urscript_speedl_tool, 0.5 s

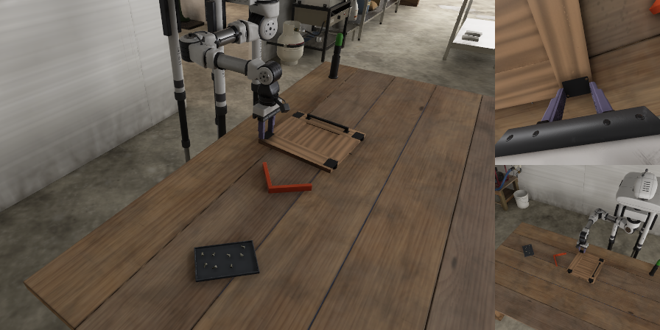R 70 638 1045, -1 100 0, -62 -1 -78, 45. Base. Camera 672, 0 60 80, 100 0 0

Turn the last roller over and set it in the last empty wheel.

speedl(in_tool([0.005, -0.003, 0.000, 0.00, 0.00, 0.00]), a=5)
rq_move(163)
set_base([0.000, 0.000, 0.000])
